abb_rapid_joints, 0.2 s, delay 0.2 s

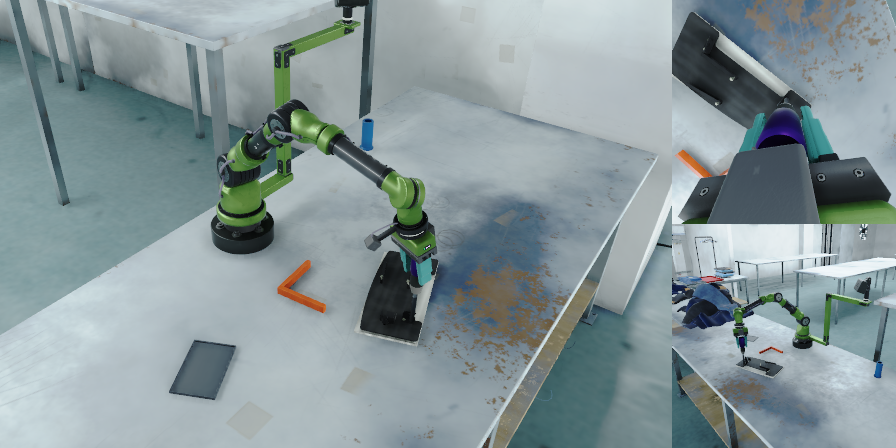R joints 17 42 15 64 -21 84 -99, 545 -33 164, 9 22 -97, 92 -39 0, 42. Camera 996 -1009 1005, -47 68 -56, 81 58 3
MoveAbsJ [17.1,41.9,15.0,64.3,-20.8,84.1,-98.5], vmax, fine, tool0;
g_MoveTo 41.7;

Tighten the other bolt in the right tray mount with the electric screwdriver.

MoveAbsJ [17.2,42.0,15.1,65.0,-20.4,82.9,-98.2], vmax, fine, tool0;
g_MoveTo 31.6;
